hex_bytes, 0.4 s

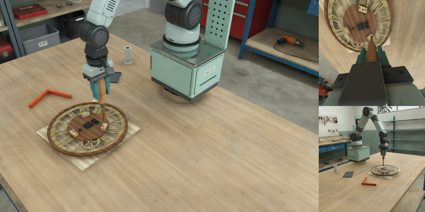R -197 599 840, 0 100 0, 69 0 73, 34. Camera 791, 1 62 79, 100 -2 0

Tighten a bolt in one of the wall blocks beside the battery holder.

803804872800800800FF7
